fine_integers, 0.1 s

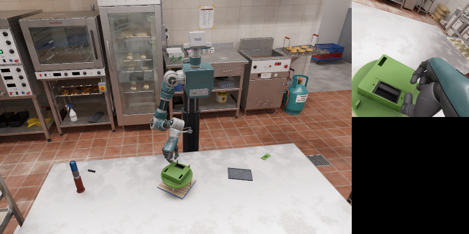R 512 -212 148, 20 8 -98, 76 -65 10, 10, tips 18 29 107, 18 64 107, 7 43 74, -10 40 66, -21 39 59. Base. Camera 1588 -306 1069, -86 9 -50, 12 99 -2
51160,-21197,14760,28212,13195,3419,986,1774,2898,10657,1784,6430,10725,665,4338,7401,-995,3997,6599,-2138,3938,5910,0,0,0

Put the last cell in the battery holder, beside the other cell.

51152,-21004,14791,28210,13196,3416,1000,1772,2890,10658,1785,6429,10719,665,4344,7417,-997,3997,6535,-2136,3959,5873,1,-828,0
